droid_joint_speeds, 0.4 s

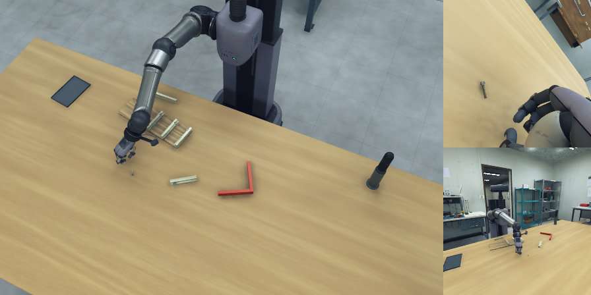R joints 110 4 25 43 -61 -47 54, 712 -149 18, -3 -7 -100, 92 -39 0, 3, tips 15 28 91, 15 51 91, 6 36 63, -9 34 56. Torso joints 584. Base. Camera 1347 606 1552, -47 -25 -85, -46 89 -1

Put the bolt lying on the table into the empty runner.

[0.04, 0.01, -0.01, 0.06, -0.01, 0.02, 0.03, 0.96, 0.000, 0.000, 0.000, 0.000, 0.000, 0.000, 0.000, 0.000, 0.000, 0.000, 0.000, 0.000, 0.000, 0.099, 0.074, 0.001]
